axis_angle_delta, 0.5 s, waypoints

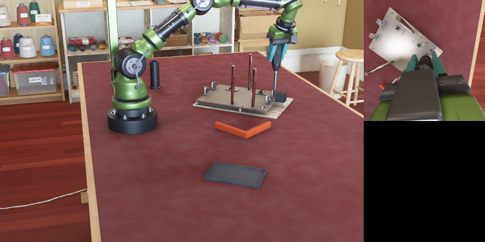R 550 97 179, -5 38 -92, 99 15 0, 37. Camera -162 -1522 617, 20 91 -37, 98 -22 -1

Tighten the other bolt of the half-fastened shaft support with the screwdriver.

position: 0.0 0.0 -0.4; rotation: -0.56 -0.23 -0.79 0.2; gripper: 2.0
